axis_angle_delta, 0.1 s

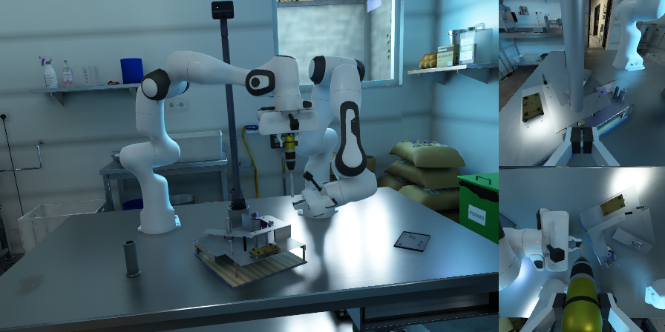R 419 167 392, 3 1 -100, -1 -100 -1, 34. L 419 183 166, -8 -97 -23, -100 9 0, 3. Camera 1630 -83 572, -98 9 -20, 10 99 -6

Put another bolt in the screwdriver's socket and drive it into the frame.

right position: -0.3 0.1 -0.9; rotation: 0.04 -0.75 -0.66 0.1; gripper: 2.4
left position: 0.0 0.0 0.0; rotation: 0.84 -0.07 0.54 0.1; gripper: 0.5
